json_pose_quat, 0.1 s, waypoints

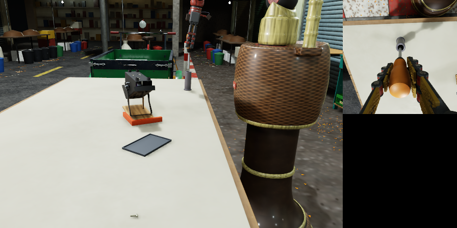R 405 -401 273, 15 -1 -99, -2 100 -1, 34. Base. Camera 455 1289 400, 3 -95 -31, -100 -3 1
{"arm": {"position": [0.405, -0.401, 0.273], "rotation": [0.076, -0.010, 0.997, -0.005], "gripper": 0.034}, "base": [0.000, 0.000, 0.000]}

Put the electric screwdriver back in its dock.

{"arm": {"position": [0.407, -0.400, 0.265], "gripper": 0.018}}
